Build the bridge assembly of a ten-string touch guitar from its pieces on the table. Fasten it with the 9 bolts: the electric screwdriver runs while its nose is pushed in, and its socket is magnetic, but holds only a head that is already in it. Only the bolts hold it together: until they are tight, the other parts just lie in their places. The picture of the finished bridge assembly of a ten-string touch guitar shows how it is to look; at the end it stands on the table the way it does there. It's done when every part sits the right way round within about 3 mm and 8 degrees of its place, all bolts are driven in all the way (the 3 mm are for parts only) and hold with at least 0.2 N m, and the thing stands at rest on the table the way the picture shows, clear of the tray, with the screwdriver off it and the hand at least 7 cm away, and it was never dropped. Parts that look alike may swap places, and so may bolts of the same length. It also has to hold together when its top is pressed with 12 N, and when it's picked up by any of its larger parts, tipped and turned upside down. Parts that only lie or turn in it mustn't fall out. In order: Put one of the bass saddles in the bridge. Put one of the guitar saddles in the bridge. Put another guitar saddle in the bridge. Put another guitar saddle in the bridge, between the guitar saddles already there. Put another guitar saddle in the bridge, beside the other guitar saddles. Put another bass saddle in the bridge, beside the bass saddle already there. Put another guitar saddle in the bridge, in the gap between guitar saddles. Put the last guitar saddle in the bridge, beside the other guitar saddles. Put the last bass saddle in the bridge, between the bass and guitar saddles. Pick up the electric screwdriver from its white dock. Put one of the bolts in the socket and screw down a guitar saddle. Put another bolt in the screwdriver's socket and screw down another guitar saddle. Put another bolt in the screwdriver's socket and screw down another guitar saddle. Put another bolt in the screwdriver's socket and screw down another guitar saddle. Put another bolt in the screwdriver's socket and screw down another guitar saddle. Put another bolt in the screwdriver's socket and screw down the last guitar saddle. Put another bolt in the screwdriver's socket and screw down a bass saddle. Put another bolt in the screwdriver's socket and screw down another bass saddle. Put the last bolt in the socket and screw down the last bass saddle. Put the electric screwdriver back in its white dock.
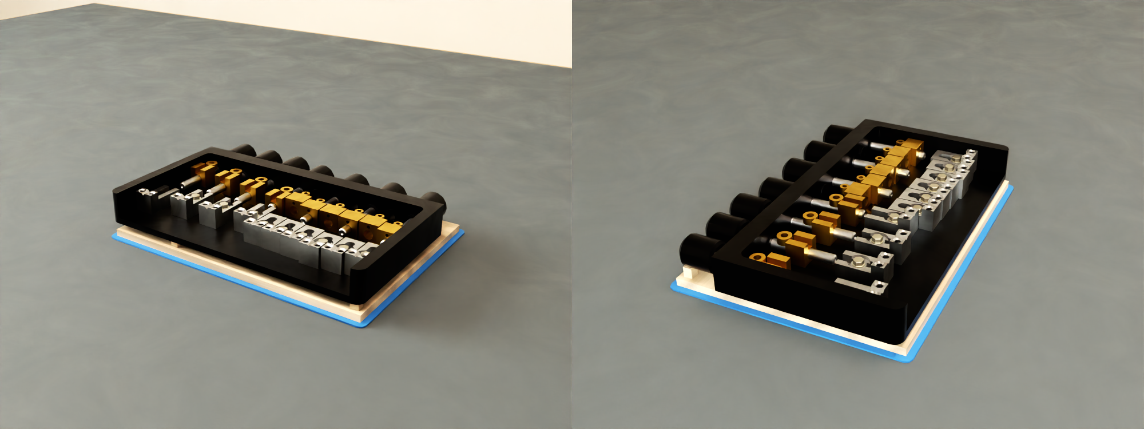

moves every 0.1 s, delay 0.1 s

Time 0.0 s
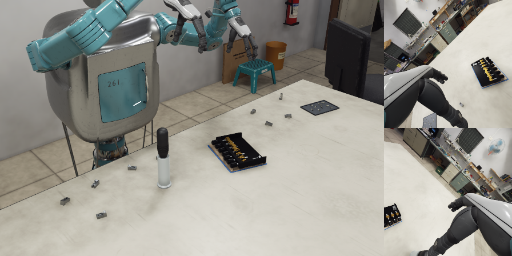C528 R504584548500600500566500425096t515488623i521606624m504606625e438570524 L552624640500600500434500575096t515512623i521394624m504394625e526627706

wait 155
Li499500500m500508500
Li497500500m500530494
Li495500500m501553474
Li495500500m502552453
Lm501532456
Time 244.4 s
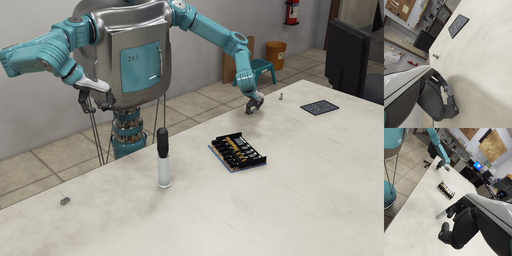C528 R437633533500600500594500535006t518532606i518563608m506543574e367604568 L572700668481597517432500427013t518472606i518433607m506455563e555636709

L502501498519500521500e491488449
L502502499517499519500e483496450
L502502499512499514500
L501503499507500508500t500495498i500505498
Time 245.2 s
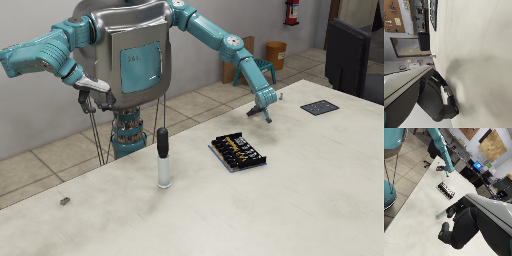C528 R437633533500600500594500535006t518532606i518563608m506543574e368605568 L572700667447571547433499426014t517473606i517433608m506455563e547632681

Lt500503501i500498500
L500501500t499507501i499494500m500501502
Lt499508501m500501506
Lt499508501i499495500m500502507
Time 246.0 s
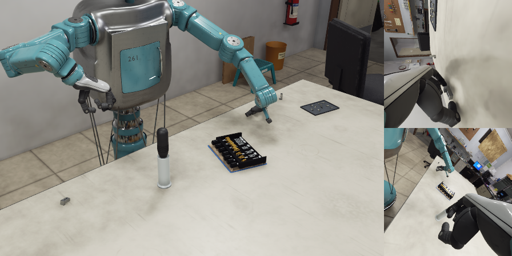C528 R437633533500600500594500535006t518532606i518563608m506543574e368605568 L572700667447571547433499426027t515483607i516425607m506457572e547632681

L500492504494500493500t500499500i500501500e520485526
L499487508491500489500t500496499i501504499m500500499
L498486512489500488500t500495499i501505499m500500497e526474541
L496490520487500485500t500493499i501507498e524471547
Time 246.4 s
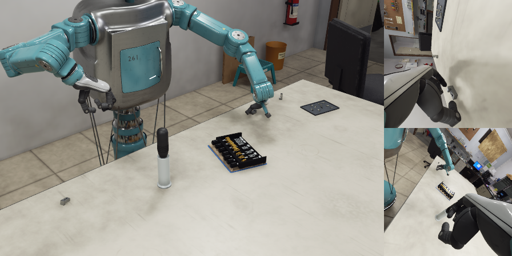C528 R437633533500600500594500535006t518532606i518563608m506543574e367604568 L572697669455579542432500427026t516482606i516426607m506456574e554627691

L494495528485499483500t501493499i501506499m500500497
L492498534482499481500t500494499i500505499m500500497
L493500537480500479500i500504499m500500497
L493501534482500481500t500496500i500504500m500500497
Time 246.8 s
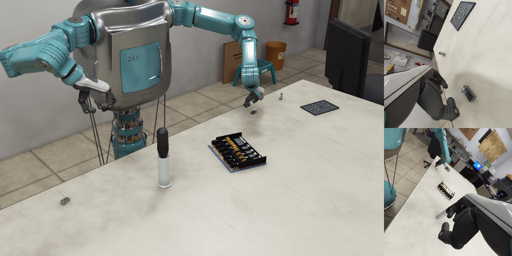C528 R437633533500600500594499535006t518532606i518563608m506543574e368605568 L571695679477595522432500426014t517474605i518434606m506456570e562618714

L493502526485500485500t501496500i501504500m500500497
L496501515491500491500t501495499i500504500m500500497
L498500506t501495499i501504500m500500497
Lt501496499i501504500m500500497
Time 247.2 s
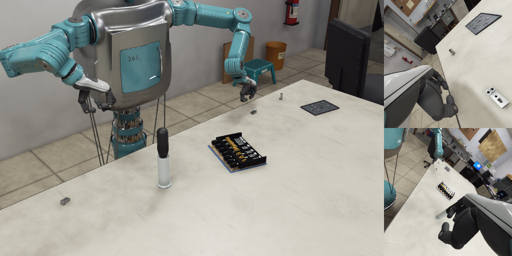C528 R437633533500600500594499535006t518532606i518563608m506543574e368605568 L569696689500600500432500427007t517469605i518438605m506456566e560616733

L500500500500500500500t501496499i501504499m500499498
Lt500502502i499497502m500500507
hold
hold
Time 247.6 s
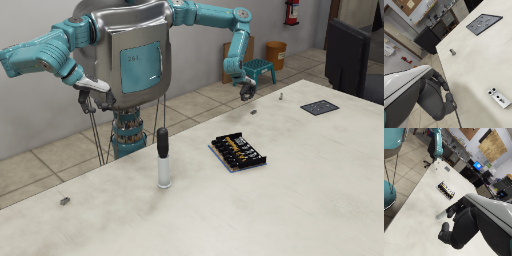C528 R437633533500600500594500535006t518532606i518563608m506543574e368605568 L569696690500600499432500427001t518465604i519442605m506456565e560616734

hold
Lm500500502
Lm500500502
Lm500500502
Lm500500502
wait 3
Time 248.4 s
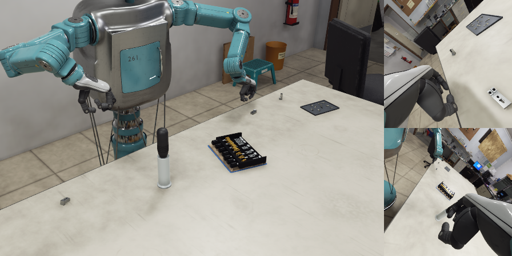C528 R437633533500600500594500535006t518532606i518563608m506543574e368605568 L569696690500600500432500427006t518468606i518438607m506457574e560616734

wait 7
L501501498
L503501490496500500500
L505502481491499500500
L508501473486499499500
L509501467483499499500
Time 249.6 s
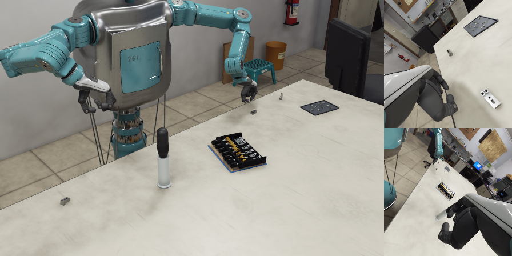C528 R437633533500600500594500535006t518532606i518563608m506543574e368605568 L570697685500600493433495426006t518468606i518438607m506457574e561616733

L509503465482498499500
L508504467484498499500
L506505479490499499500
L503505492
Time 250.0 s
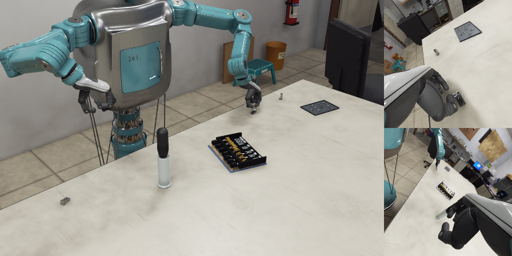C528 R437633533500600500594500535006t518532606i518563608m506543574e368605568 L574698670502595470434478428006t518468606i518438607m506457574e561617731

L500506499
L500506500e500499498
L500505500
L500503500
